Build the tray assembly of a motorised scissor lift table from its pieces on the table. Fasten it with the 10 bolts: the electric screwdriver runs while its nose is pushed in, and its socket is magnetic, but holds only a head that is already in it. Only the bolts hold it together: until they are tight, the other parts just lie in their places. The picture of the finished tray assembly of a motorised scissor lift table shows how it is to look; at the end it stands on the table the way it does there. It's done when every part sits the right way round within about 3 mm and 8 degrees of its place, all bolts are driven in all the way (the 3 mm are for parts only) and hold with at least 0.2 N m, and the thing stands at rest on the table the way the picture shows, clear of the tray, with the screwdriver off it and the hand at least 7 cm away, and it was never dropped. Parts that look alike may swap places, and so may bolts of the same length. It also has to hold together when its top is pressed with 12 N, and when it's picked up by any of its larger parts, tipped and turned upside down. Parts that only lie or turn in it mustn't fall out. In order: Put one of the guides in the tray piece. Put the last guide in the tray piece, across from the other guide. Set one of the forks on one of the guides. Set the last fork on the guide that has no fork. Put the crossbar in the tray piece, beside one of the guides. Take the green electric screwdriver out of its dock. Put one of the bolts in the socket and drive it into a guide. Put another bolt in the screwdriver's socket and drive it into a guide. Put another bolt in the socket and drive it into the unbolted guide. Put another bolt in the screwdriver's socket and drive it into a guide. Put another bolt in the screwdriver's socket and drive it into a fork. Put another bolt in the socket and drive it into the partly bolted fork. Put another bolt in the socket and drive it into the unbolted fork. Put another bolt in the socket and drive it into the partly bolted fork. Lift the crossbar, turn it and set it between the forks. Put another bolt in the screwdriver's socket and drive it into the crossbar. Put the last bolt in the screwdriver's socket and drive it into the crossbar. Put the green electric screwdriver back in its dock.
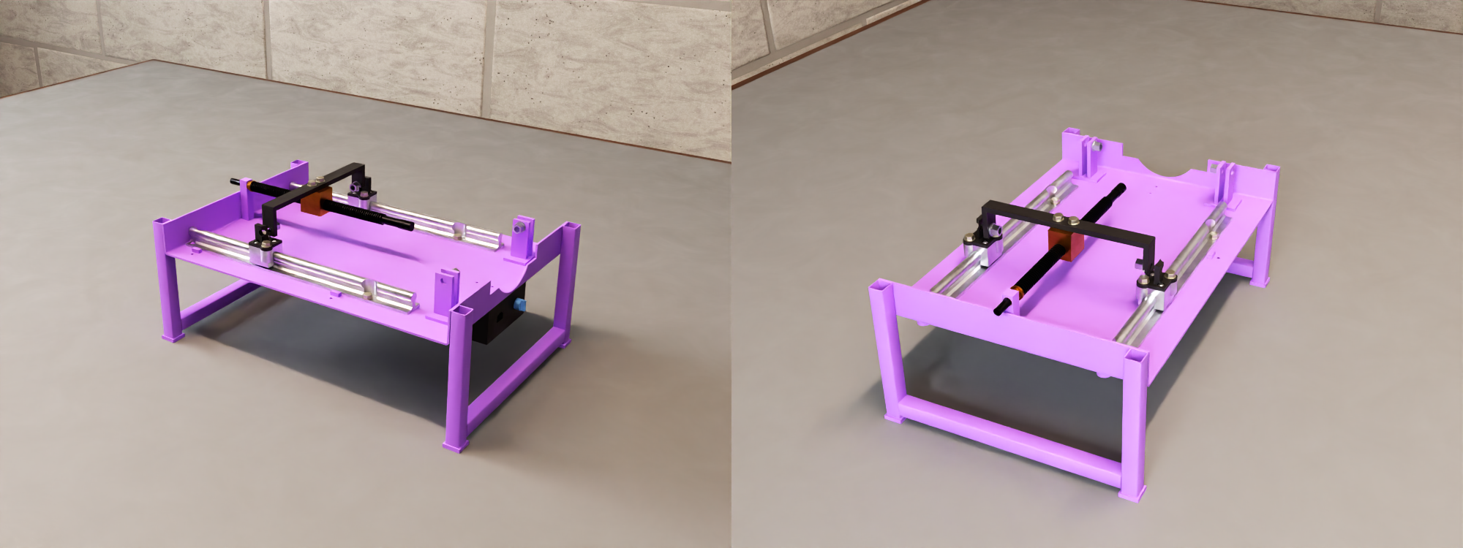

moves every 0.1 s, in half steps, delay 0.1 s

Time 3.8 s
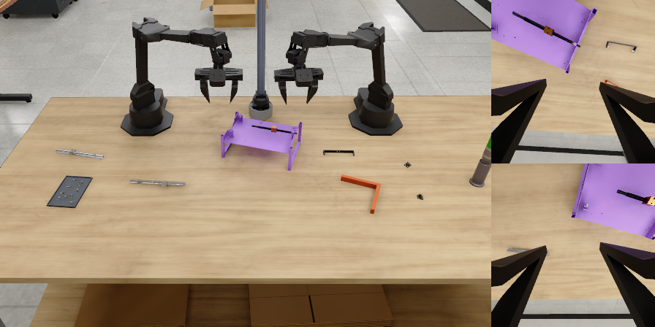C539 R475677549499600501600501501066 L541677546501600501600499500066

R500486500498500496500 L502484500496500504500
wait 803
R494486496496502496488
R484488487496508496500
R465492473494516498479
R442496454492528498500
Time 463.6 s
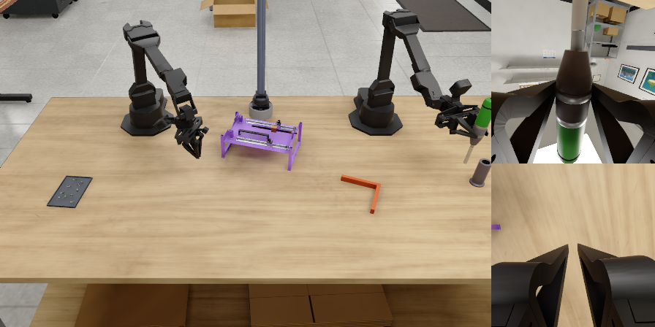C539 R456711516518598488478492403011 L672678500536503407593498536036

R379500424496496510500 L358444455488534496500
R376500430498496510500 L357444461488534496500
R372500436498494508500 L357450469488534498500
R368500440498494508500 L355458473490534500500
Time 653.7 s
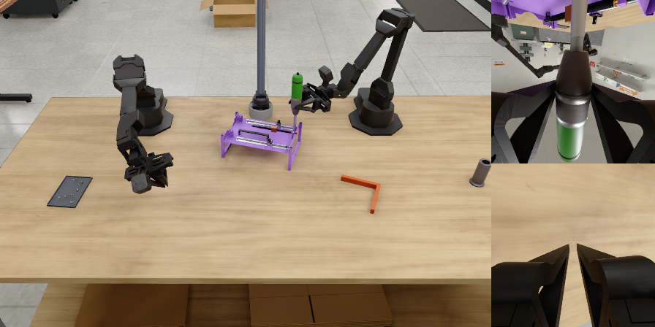C539 R431719490538591517592461500009 L541692563414502449551496414036

R357478467485524517500
R357476473485524519500
R355474479487524518500 L504518500
R355474483487524518500
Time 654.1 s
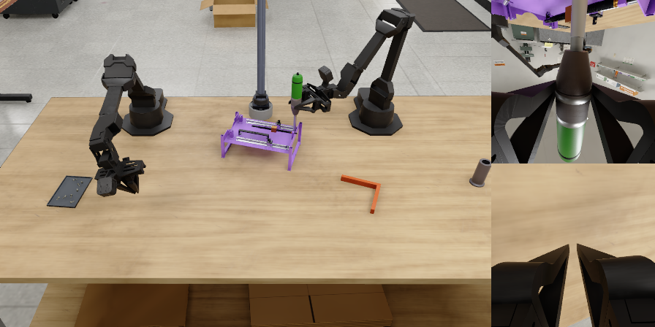C539 R408721486531595509595470489009 L541692563414502449551496414036

R356474491489524518500 L504518500
R356474495489524518500
R354474503489524520500
R352474509489522520500 L504518500
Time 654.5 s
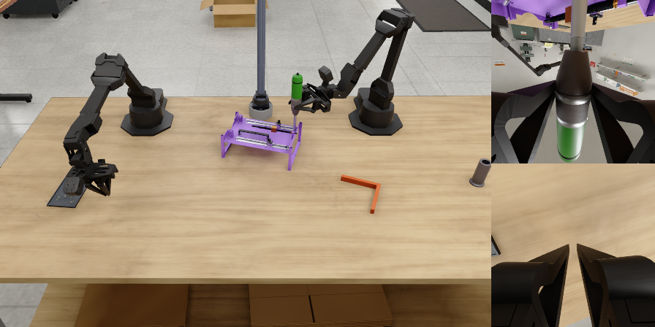C539 R385723486522597505595479477009 L541692563414502449551496414036

R352472515489522520500
R355470521491522520500 L504518500
R359470525493522520500
R367474529493520520500 L504520500
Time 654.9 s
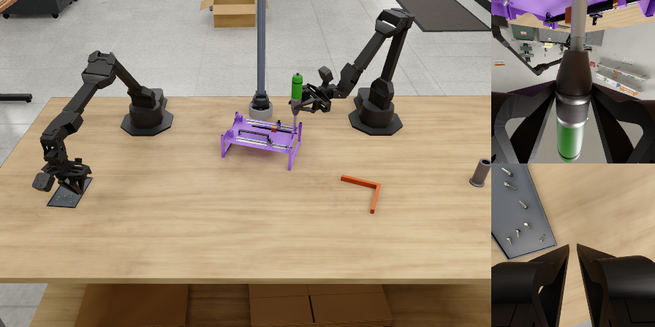C539 R362725490513599502593488465009 L541692563414502449551496414036

R383488530495518518500
R403502529496514514500
R431518522496510512500
R454532514496506508500
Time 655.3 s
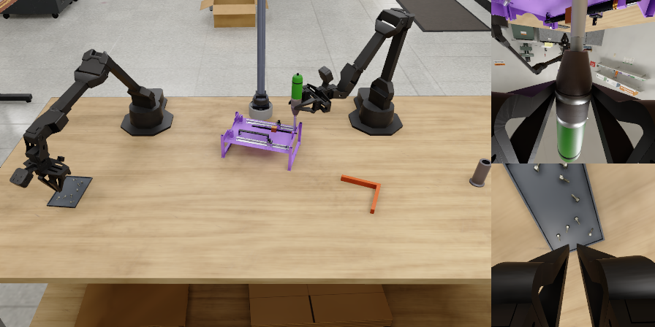C539 R346728495506600502590495457009 L541692563414502449551496414036

R476538505
R490538500
R496524498
R498508496498500502500
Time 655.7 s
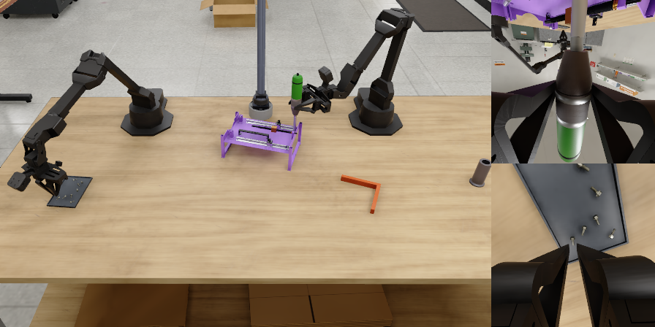C539 R343735496504600501590497456009 L541692563414502449551496414036

R498490494496500502500
R498480492
R498480492494500502500
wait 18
R498478492
hold
hold
hold
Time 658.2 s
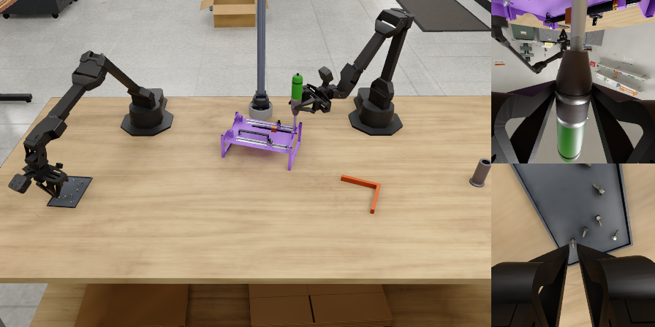C539 R343735496504600501590497456009 L541692563414502449551496414036

hold
hold
hold
hold
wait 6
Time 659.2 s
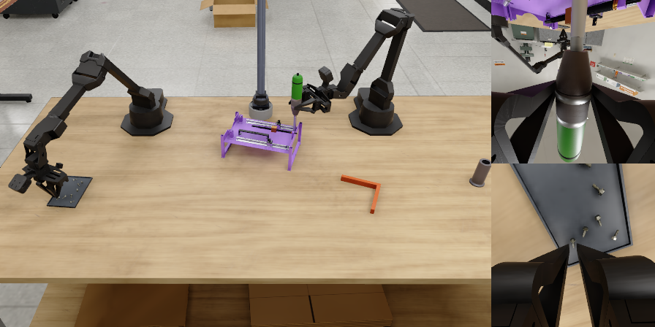C539 R343735496504600501590497456009 L541692563414502449551496414036

hold
hold
hold
hold
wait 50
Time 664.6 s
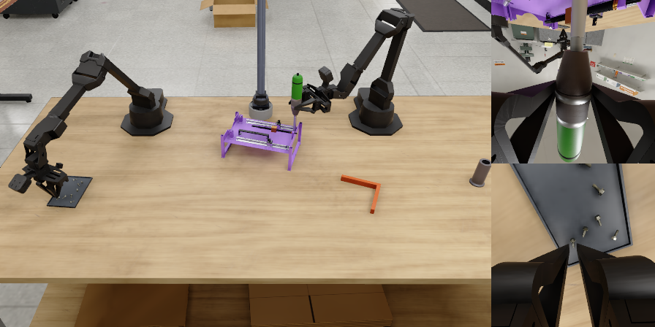C539 R343735496504600501590497456009 L541692563414502449551496414036

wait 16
R498482494 L504506500500500498500
R500494494496500502500 L506460502494500510500
R500506496498500502500 L508420504489500520500
R500512496 L510416504487498520500
R502516498 L506430502
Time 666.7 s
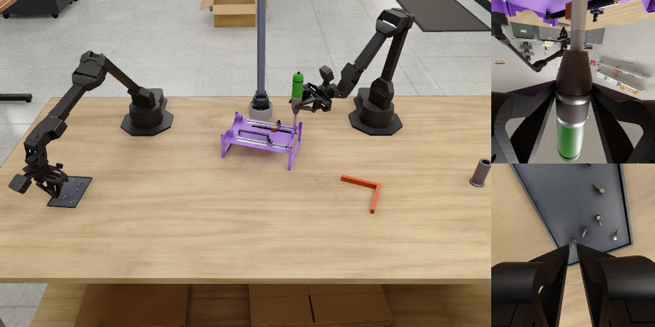C539 R343736496504600501590497456009 L542690563414500449551497414036

L502456500492500512500
L498472500496500508500
hold
hold
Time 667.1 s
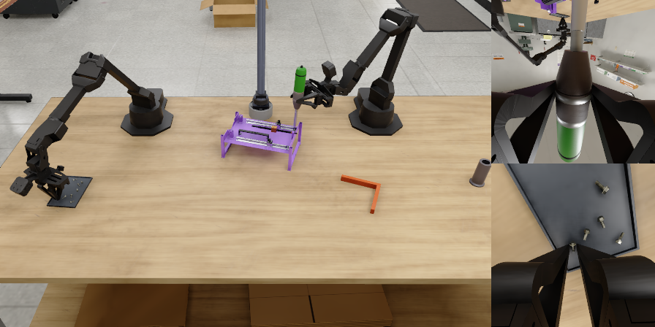C539 R343738496504600501590497456009 L542686563414495449551496414036

L498474500
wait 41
R500492494
R500488494496500502491
hold
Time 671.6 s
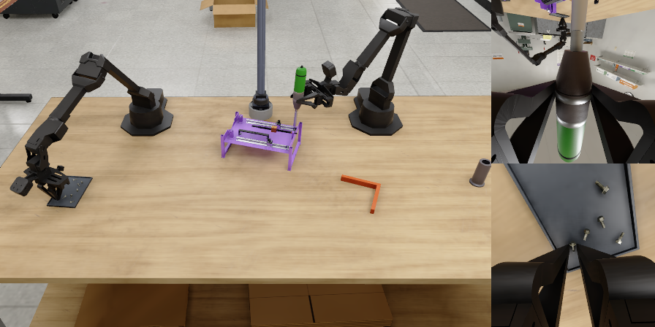C539 R343738496504600501590497456009 L542686563414495449552496414036

hold
hold
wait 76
R494478496 L496466500
R494454492494500502500 L494448502494502508500
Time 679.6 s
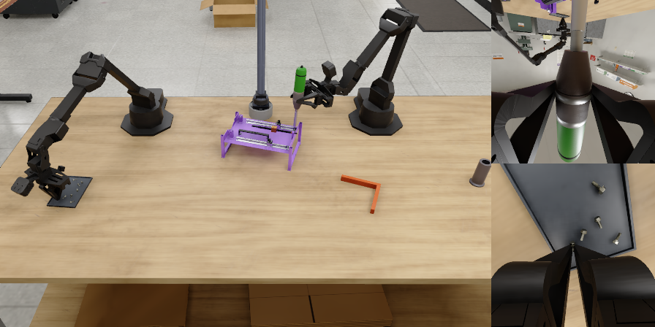C539 R344738496504600501590497456002 L542686563414496449552496414036

R498428490494498504500 L480434505496504508500
R506404490492496506500 L452424508496508508500
R520386495492488510500 L420426515498514506500
R546386504496478514500 L395420526498520504500
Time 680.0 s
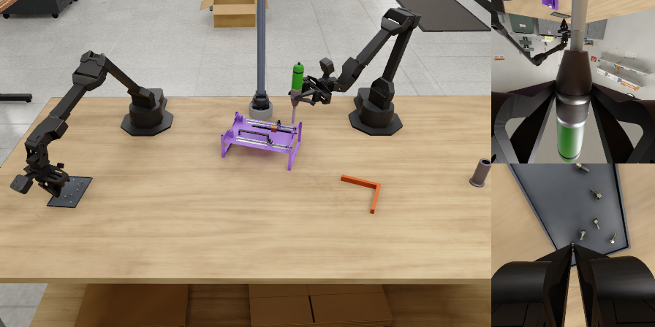C539 R344734497504600502590498457002 L539682564413497451550497413036

R571396520503466518500 L379420536498522504500
R593408539507456522500 L373418544498524504500
R604414552509448526500 L376416552496524504500
R604414562507444530500 L390418552496522504500
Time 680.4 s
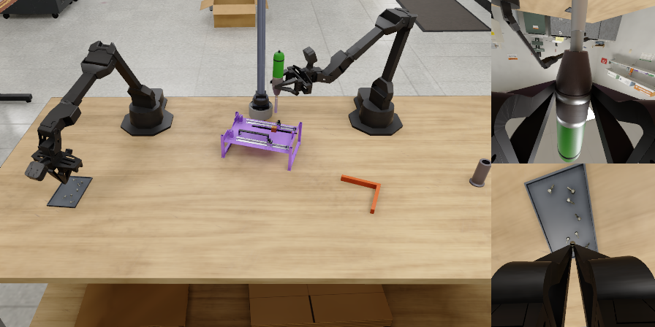C539 R355722501495600506596507474002 L521674570408498461539497408036

R600416571507440532500 L410424549496518506500
R595420579507436534500 L431432538496514506500
R593424581507432538500 L453442528
R589428581505424540500 L472452515
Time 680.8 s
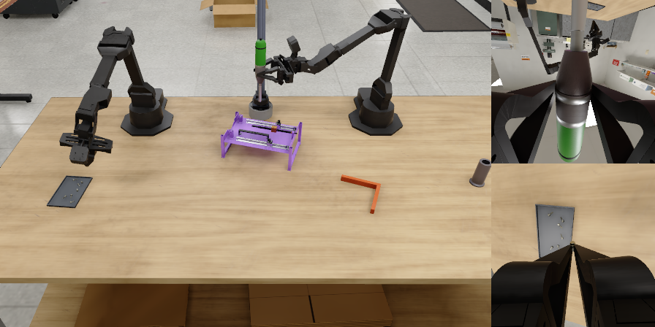C539 R372713512476597508597523509002 L507667577404499471529497404036

R587434575505418542500 L486458506498502508500
R582436567504414544500 L496458502498500510500
R576442553500414544500 L502456500
R573444542498412544500
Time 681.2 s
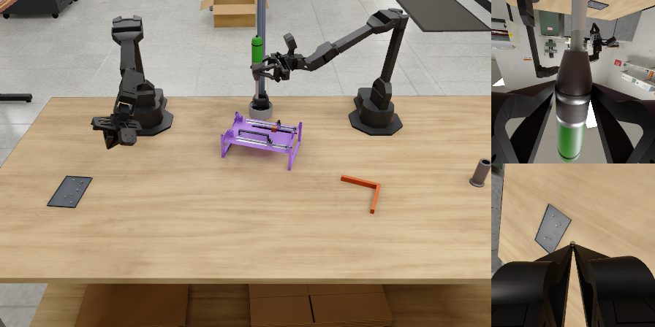C539 R388704525451587495571543555002 L505666578404500472528497404036

R575448531495410542500
R579448521495410542500
R583450515493410542500
R588450513491412542500
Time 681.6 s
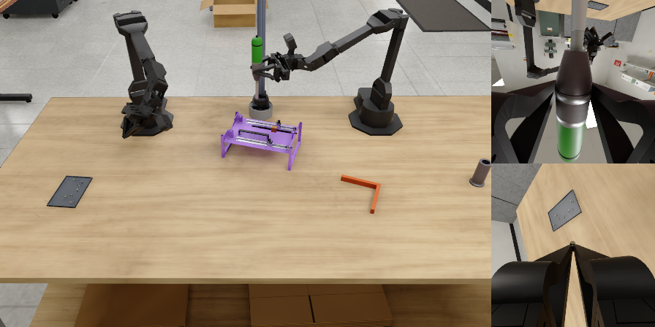C539 R401698530441574468524554580002 L505666578404500472528497404036

R593450517489412540500
R597450521487412540500
R601448525485412541500
R607450528481412543500
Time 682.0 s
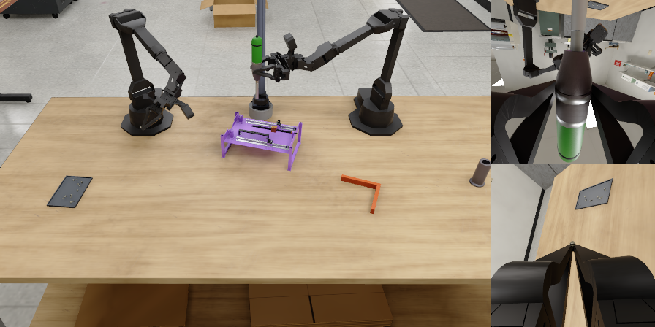C539 R416692533449559438471556577002 L505666578404500472528497404036

R613452532479412543500
R619456540475414541500
R624462546473416541500
R630470552473418539500
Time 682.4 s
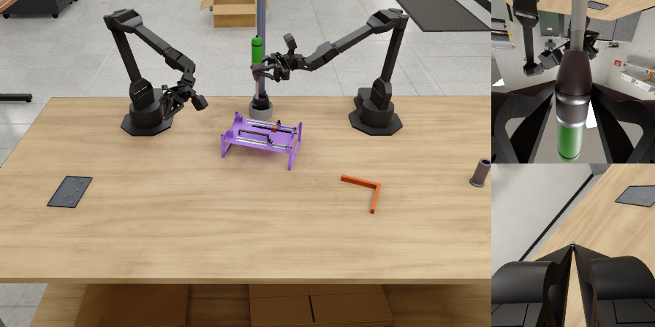C539 R435687539473542413427550546002 L505666578404500471528497404036

R634480555473422537500
R634488561473426533500
R634498567473430531500
R631506574475434527500
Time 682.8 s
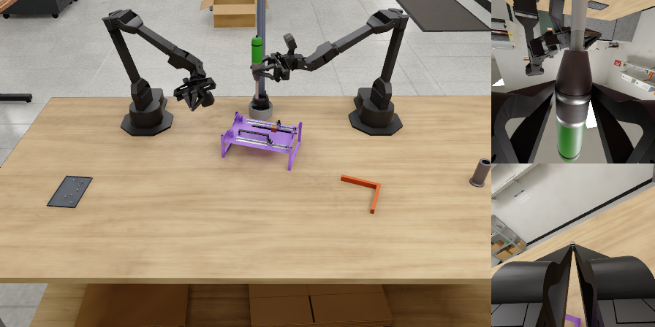C539 R456685548505527404407537505002 L505666578404500472528497404036

R627512578477438523500
R623518584479440521500
R617522592479442519500
R612526600481444519500
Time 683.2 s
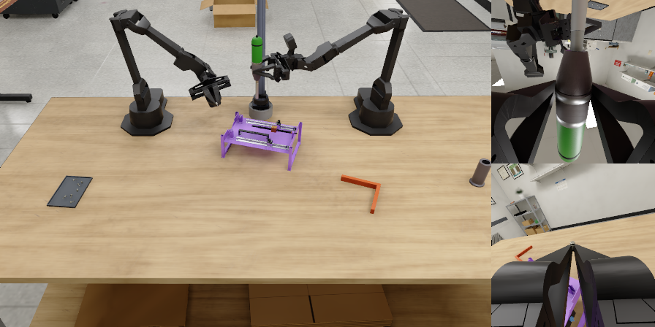C539 R473687559531519407407525474002 L505666578404500472528497404036

R602528607481446517500
R594530609482446515500
R588526605482450513500
R583520587486456508500
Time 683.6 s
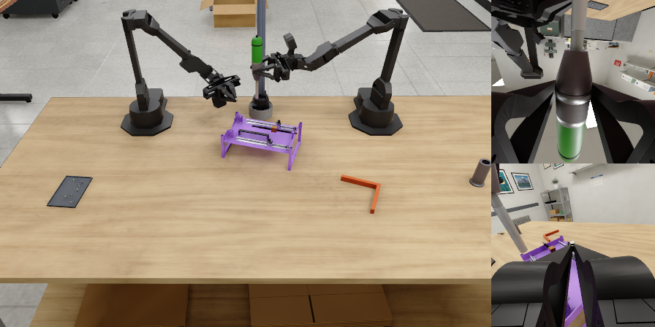C539 R490693578558514420419511443002 L505666578404500471528497404036

R580510559488466506500
R577498517494478500500
R570492486496486498500
R555488466
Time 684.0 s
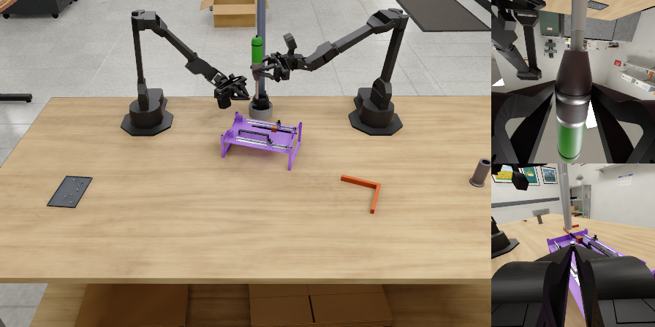C539 R500696585569513429428505431002 L505666578404500471528497404036

R541486467498498496500
R527486479
R518486493
R510484500
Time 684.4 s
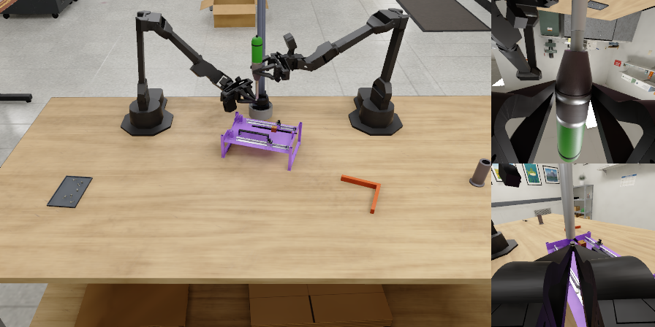C539 R506696580569512429428504430002 L505666578404500471528497404036

R506484502
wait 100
L500468500498500508500
L498482498498500504500
R504476500498500492500 L494500498500500500500
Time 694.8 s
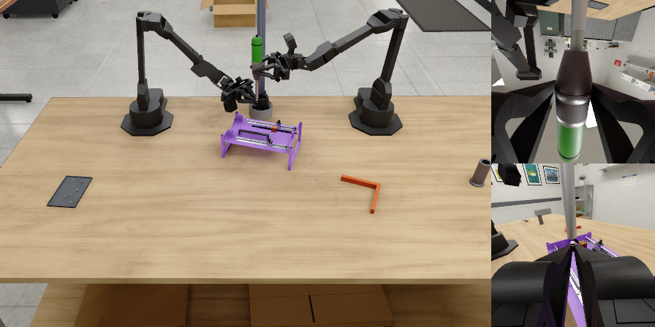C539 R506696580570512429428504430002 L505665578404500471529497404036

R506462500496500490500 L492522498500500494500
R506458500496500488500 L494524498500500494500
R508456500 L496520498500500494500
R508454502
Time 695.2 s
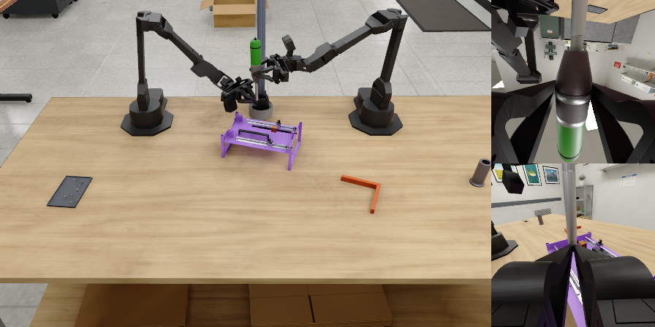C539 R506696580569512429428505431002 L504668578404502471528496404036

hold
R508462502 L498500500500500500500
R506472502498498492500 L500484500500500504500
R504474502 L500480500500500506500
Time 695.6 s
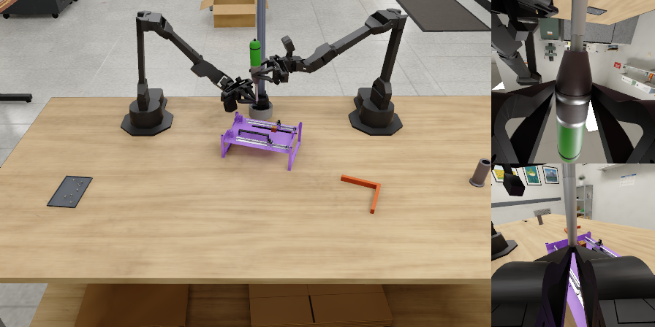C539 R506696580569512429428505431002 L504669578404503471528495404036

R504476502496498494500
hold
hold
hold
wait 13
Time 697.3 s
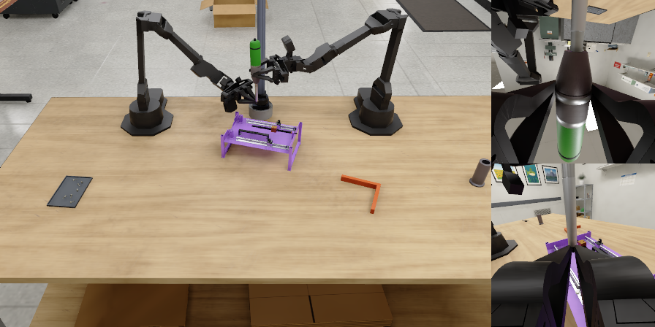C539 R506696580569513429428505431002 L504669578404502471529496404036

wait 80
L500478500
R504480500500500494500 L500468500498500508500
R504482500500500494514 L502462500496500510500
R502484500500500494513 L502460500
hold
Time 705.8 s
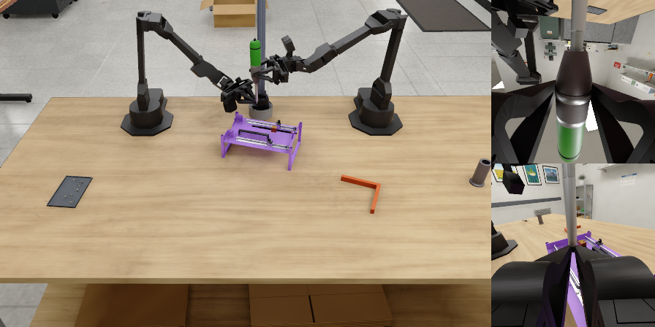C539 R506696580569513429428505431010 L504669578404502471529496404036

hold
R498482504 L502462500
R485478517 L502464500
R469474523502504494500
R451462524506512488500 L502464500
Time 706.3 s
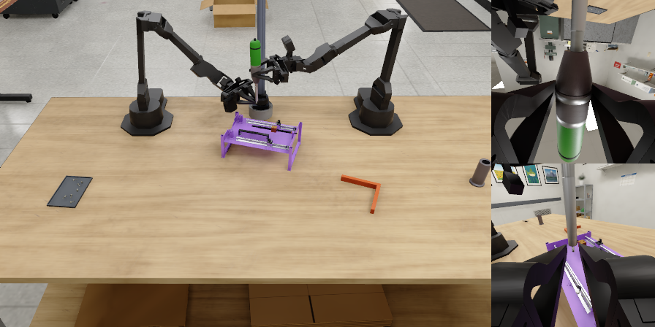C539 R505697580569513429428505431015 L504668578404502471529496404036

R440450502511526480500 L504468494496498508500
R439436462519546471500 L509478480498496506500
R439426424527564463500 L517488459498490506500
R439420402533576457500 L528498435498484506500
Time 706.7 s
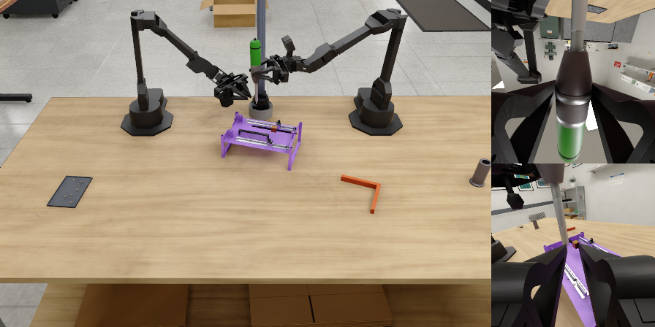C539 R496692580559513420419515443015 L504668577404502471529496404036

R432422396538582453500 L537504413498478508500
R425434405542584451500 L550510396498474508500
R423452421546584450500 L562510386496472508500
R428476436548582454500 L572510383496470508500
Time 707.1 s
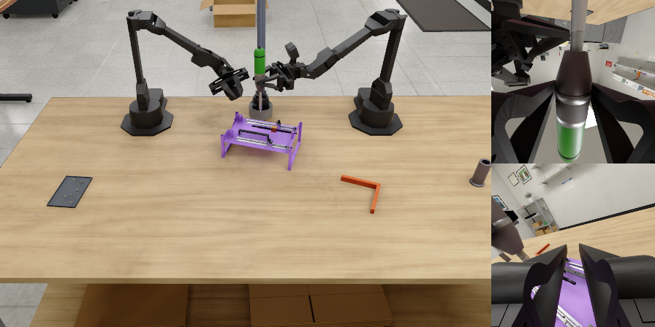C539 R486684564523522405410541488015 L510673564408502460540496408036

R434496452549580456500 L578510387496470508500
R445512466550580454500 L582510393496470508500
R455524478550580454500 L581510403496472508500
R468530487550578454500 L573508417494476508500
